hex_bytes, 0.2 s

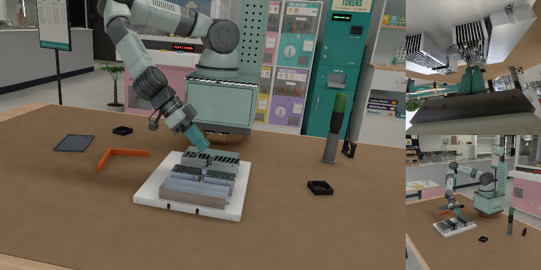R 23 331 863, 69 70 -15, 21 0 98, 6. Camera 428, 2 33 94, 100 -7 0

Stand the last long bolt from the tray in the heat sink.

8077F7814829800828F25
